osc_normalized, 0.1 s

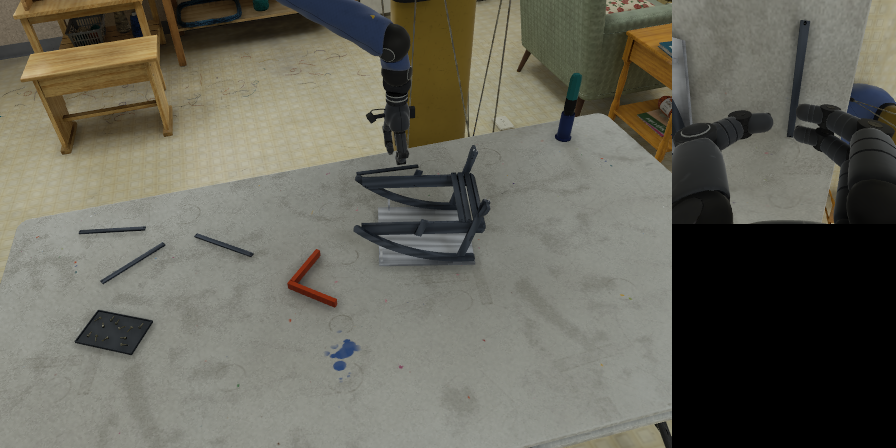R 576 -370 60, 2 0 -100, -100 9 -2, 25, tips 0 -25 159, 15 23 161, -15 23 161. Base. Camera 1898 -788 1038, -74 12 -66, 23 97 -7

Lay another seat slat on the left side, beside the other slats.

[-0.022, -0.004, -0.019, -0.002, 0.003, -0.029, 0.67, 0.000, 0.000, 0.000, 0.000, 0.000, 0.000, 0.000, 0.000, 0.000, 0.000, 0.000, 0.000]
